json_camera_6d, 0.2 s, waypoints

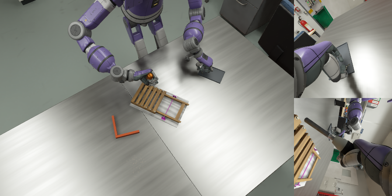R 56 -63 1085, 72 69 4, 67 -72 18, 0, tips 36 65 102, 20 37 70, 5 35 70, -9 32 64. L 355 -167 1286, 8 50 86, -95 -24 23, 4, tips 17 -33 106, 18 -61 108, 6 -43 74, -10 -40 66. Base. Camera 1100, -3 -45 -89
{"right": {"position": [0.056, -0.063, 1.085], "rotation": [-0.148, 0.106, 0.983, 0.673, -0.718, 0.179], "gripper": 0.000, "thumb": [0.036, 0.065, 0.102], "index": [0.020, 0.037, 0.070], "middle": [0.005, 0.035, 0.070], "ring": [-0.009, 0.032, 0.064]}, "left": {"position": [0.355, -0.167, 1.286], "rotation": [-0.316, 0.835, -0.451, -0.945, -0.236, 0.225], "gripper": 0.004, "thumb": [0.017, -0.033, 0.106], "index": [0.018, -0.061, 0.108], "middle": [0.006, -0.043, 0.074], "ring": [-0.010, -0.040, 0.066]}, "base": [0.000, 0.000, 0.000]}

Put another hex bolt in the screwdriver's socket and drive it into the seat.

{"right": {"position": [0.055, -0.063, 1.086], "rotation": [-0.145, 0.113, 0.983, 0.673, -0.717, 0.182], "gripper": 0.000, "thumb": [0.034, 0.071, 0.098], "index": [0.022, 0.045, 0.055], "middle": [0.005, 0.045, 0.057], "ring": [-0.010, 0.044, 0.054]}, "left": {"position": [0.353, -0.161, 1.290], "rotation": [-0.315, 0.837, -0.447, -0.948, -0.254, 0.192], "gripper": 0.001, "thumb": [0.017, -0.036, 0.105], "index": [0.018, -0.058, 0.107], "middle": [0.006, -0.043, 0.073], "ring": [-0.010, -0.040, 0.065]}, "base": [0.000, 0.000, 0.001]}
